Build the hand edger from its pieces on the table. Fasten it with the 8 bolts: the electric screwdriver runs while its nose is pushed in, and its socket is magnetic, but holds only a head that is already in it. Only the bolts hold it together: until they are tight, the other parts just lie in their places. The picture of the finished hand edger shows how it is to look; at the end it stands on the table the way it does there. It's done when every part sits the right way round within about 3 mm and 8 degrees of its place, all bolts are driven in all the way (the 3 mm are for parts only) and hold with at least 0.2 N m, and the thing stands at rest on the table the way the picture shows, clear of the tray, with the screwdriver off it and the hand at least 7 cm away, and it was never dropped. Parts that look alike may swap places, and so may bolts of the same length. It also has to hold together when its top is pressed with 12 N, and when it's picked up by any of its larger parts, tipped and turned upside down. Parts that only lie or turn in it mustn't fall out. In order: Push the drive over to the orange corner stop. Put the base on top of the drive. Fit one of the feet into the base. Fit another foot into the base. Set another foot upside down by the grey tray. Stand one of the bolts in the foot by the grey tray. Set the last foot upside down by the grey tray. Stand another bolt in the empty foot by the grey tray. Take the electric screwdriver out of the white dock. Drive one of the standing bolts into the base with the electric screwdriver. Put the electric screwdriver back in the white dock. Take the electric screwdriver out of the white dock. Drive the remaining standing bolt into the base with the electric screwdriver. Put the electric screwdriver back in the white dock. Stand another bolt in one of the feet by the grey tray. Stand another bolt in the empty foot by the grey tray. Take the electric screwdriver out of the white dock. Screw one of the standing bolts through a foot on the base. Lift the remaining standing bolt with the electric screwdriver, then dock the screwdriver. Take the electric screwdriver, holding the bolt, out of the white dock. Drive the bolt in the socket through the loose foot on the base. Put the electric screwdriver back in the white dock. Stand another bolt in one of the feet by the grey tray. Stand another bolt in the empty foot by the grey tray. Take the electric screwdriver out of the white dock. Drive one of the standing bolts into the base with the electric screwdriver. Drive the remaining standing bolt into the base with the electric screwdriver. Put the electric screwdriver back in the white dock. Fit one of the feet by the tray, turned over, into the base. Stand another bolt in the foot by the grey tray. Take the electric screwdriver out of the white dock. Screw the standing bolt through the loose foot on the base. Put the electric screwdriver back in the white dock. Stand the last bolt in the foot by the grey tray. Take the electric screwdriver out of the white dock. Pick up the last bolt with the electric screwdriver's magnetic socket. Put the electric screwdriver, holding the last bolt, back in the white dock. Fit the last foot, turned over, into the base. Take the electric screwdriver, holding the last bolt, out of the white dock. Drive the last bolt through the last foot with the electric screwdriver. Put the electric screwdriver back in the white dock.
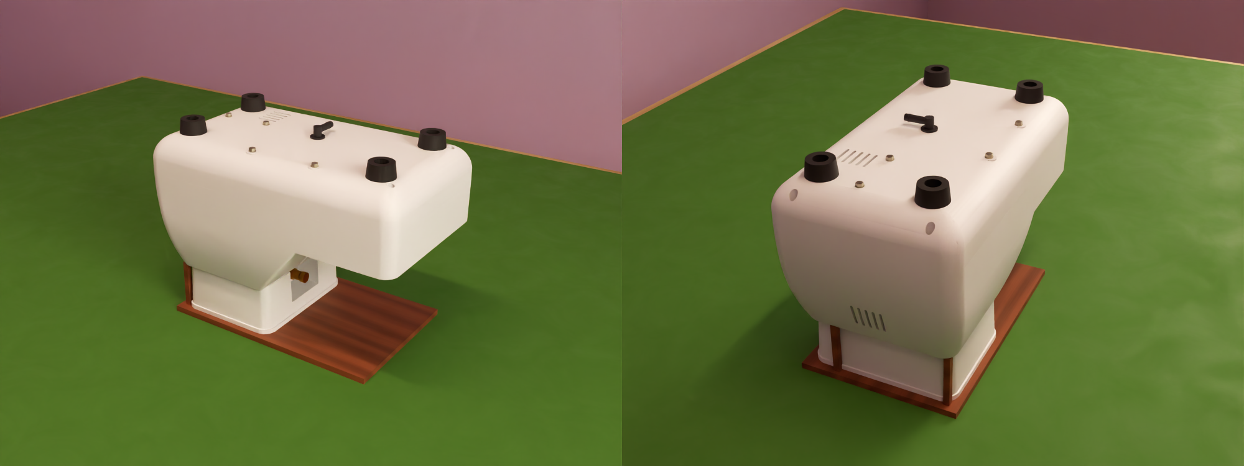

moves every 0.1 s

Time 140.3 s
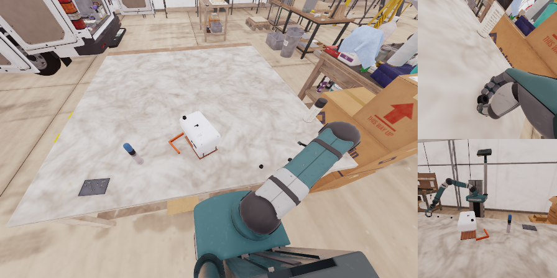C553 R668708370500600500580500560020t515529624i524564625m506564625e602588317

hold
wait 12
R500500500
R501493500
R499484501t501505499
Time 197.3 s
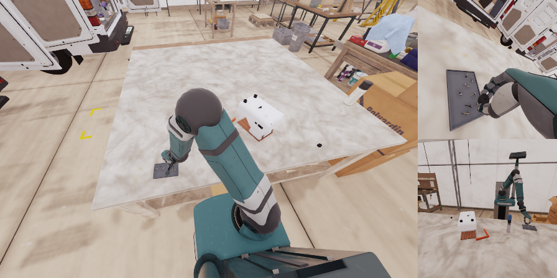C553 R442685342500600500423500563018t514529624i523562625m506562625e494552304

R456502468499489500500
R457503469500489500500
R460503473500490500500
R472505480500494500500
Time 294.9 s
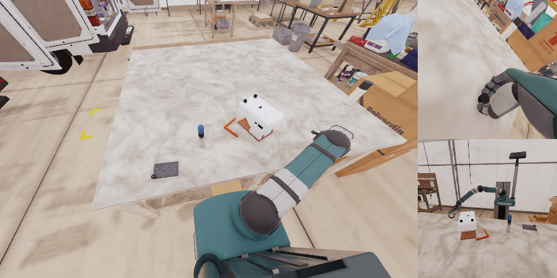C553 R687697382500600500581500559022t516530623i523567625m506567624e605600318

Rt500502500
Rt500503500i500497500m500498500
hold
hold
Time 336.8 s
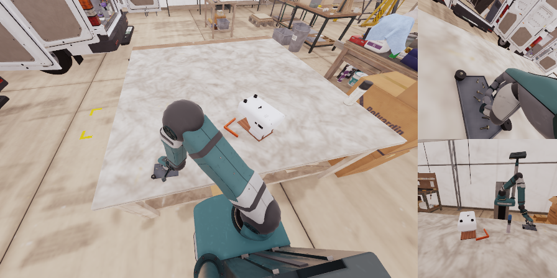C553 R435696339490600500425493566000t518537606i518557608m506544569e485561308

R497515496503497502500t500496500m500500505
R498511498
R499506499
hold
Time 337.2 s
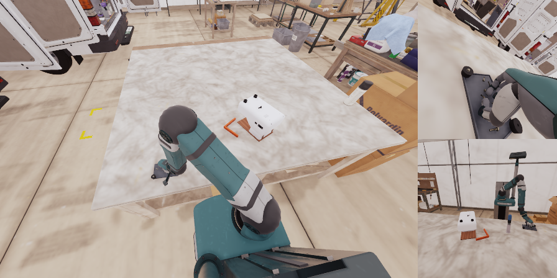C553 R434701338489599502424490564003t518534606i518561608m506544574e481566309

hold
hold
hold
hold
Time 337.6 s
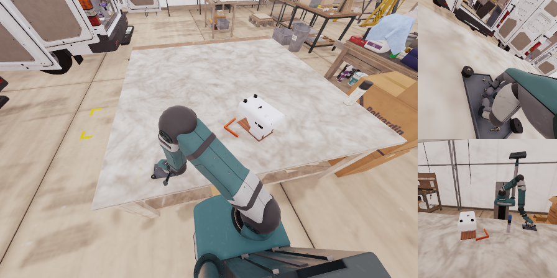C553 R434701338488599502424490564003t518534606i518561608m506544574e481566309

R500501500
hold
hold
R500501500
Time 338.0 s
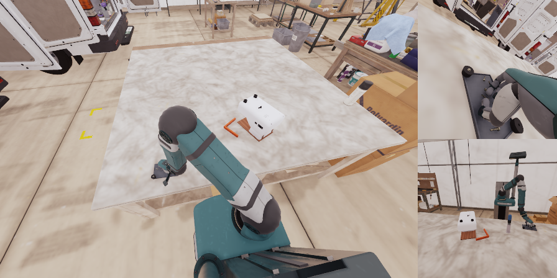C553 R434701338488599502424490564003t518534606i518561608m506544574e481566309

hold
hold
R500501500t500502501i500497500
Rt500502500i500498499
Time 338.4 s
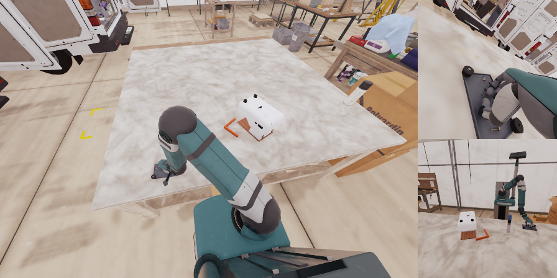C553 R434701338488599502424490564003t518534606i518560608m506544574e481566309

Rt501504499i501496498m500500497
Rt501504498i501496498
Rt500503499m500500497
Rm500500497
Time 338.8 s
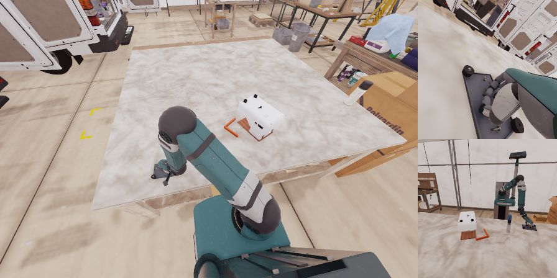C553 R434701338489599502424490564000t518539605i519556606m507544571e481567309

R500501500m500500497
Rt500501500i500499500m500500497
Rt500502500i500498500m500500497
Rm500500497
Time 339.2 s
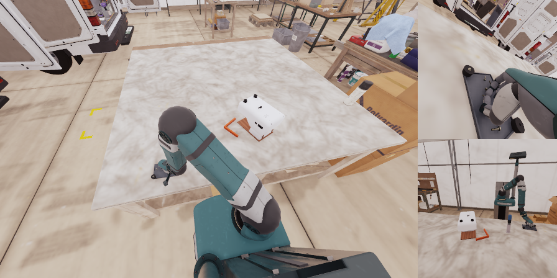C553 R434702338488599502424490564000t518540604i519555606m507544568e481567309

R500501500t500502500m500500497
Ri500498500
Rm500501498
R500502500
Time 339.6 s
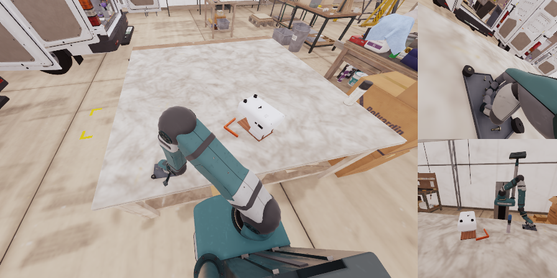C553 R434701338488599502424489564000t518540605i519554607m507544564e481567309

hold
Rm500500501
R500501500
Rm500500502
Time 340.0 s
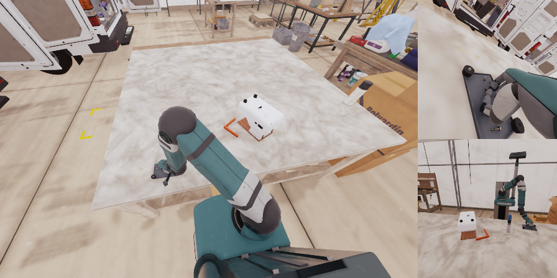C553 R434701338488599502424489564000t518540605i519554607m507544564e481567309

hold
hold
hold
hold
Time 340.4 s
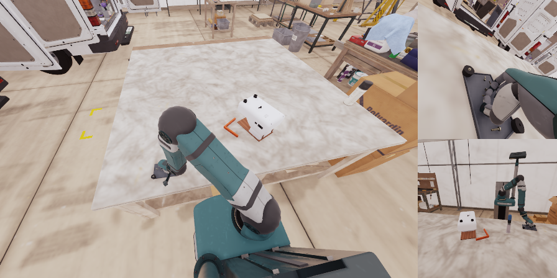C553 R434701338488599502424490564000t518540605i519554607m507545565e481567309

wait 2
R500500500
R500497500
R500495500t500502500i500498499
R500494500t500503499i500497498m500500499
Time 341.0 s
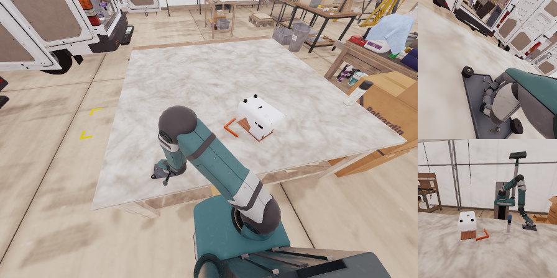C553 R434700338488599502424490564000t518540605i519554607m507545565e481566309

R500495499
Ri501497498m500500498
hold
hold
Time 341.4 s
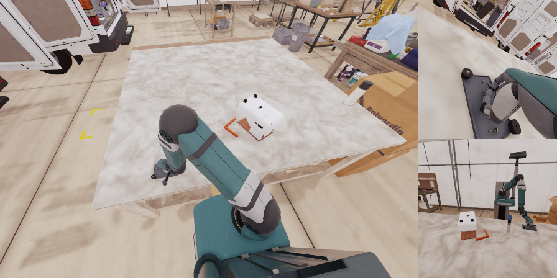C553 R434699338488599502424490564000t518541605i519554607m507545563e482565308

hold
hold
R501495502
R503487504501499499500
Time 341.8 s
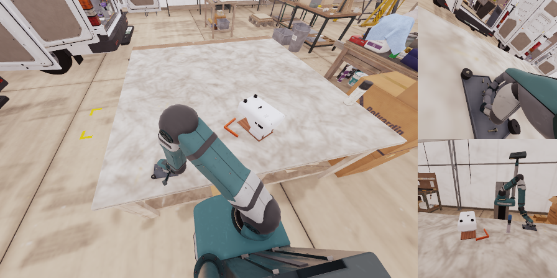C553 R434699338488599502424490564000t518541605i519554607m507545563e482564308

R509486509503497496500
R515491515506495494500
R520494520507494491500
R523495524508493490500
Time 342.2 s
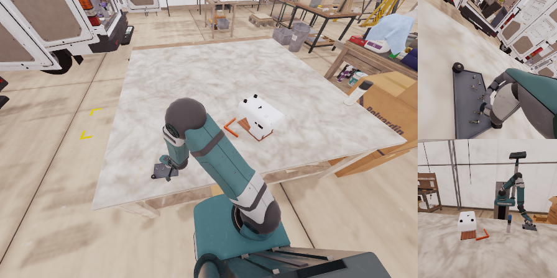C553 R439694343495600508420491559000t518541605i519554607m507545563e487559309

R524494523508492490500
R523494521507492490500
R519495516505494492500
R514496512503496494500
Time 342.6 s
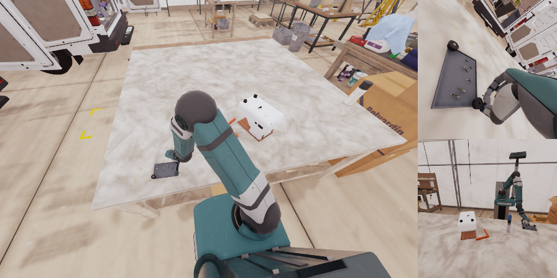C553 R449691353509598519412498548000t518541605i519554607m507545563e493557311

R508498507502498496500
R504499503t501503499
hold
hold
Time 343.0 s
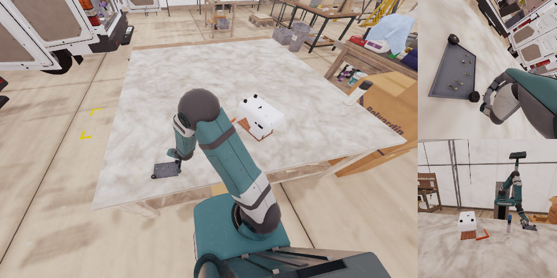C553 R452691354512597521411500546000t518541605i519554607m507545563e494556312

hold
hold
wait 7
R500500500501499500500
R499500500503496500500
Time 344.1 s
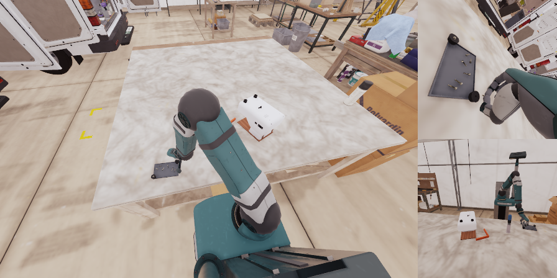C553 R452691355511597522411500546000t518541605i519554607m507545563e494556312

R499501500506493499500
R499501499509490498500
R500501498511488497500
R500502498512487497500
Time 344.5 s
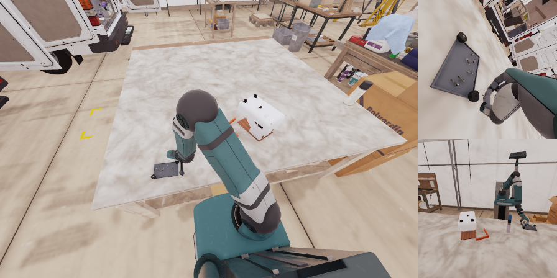C553 R451691355510593535406498533000t518541605i519554607m507545563e493557312

R499502498512488497500
R499502498513488497500
R499502498513488497500
R499502499513488496500
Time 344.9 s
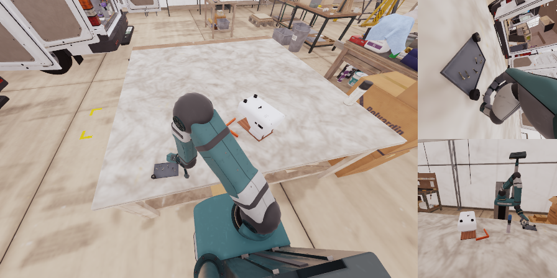C553 R451691355506584554401498514000t518541605i519554607m507545563e490560312

R499502499514488496500
R499502498514488497500
R500503498514489497500
R500503498515490498500
